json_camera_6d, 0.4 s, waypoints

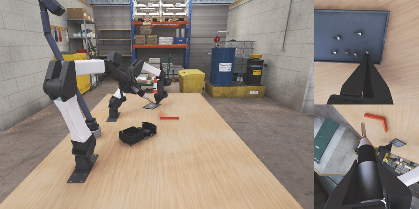R -107 -72 1051, 58 28 77, -77 51 39, 36. L -1 -11 1659, 4 97 23, 60 -21 77, 2. Camera 498, -1 -96 -30
{"right": {"position": [-0.107, -0.072, 1.051], "rotation": [0.285, 0.813, -0.508, -0.766, 0.512, 0.389], "gripper": 0.036}, "left": {"position": [-0.001, -0.011, 1.659], "rotation": [-0.799, -0.108, 0.591, 0.600, -0.209, 0.772], "gripper": 0.002}}

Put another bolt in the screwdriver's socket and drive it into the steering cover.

{"right": {"position": [-0.106, -0.072, 1.051], "rotation": [0.284, 0.813, -0.508, -0.766, 0.511, 0.390], "gripper": 0.026}, "left": {"position": [0.050, -0.025, 1.521], "rotation": [-0.951, 0.135, 0.278, 0.267, -0.096, 0.959], "gripper": 0.000}}
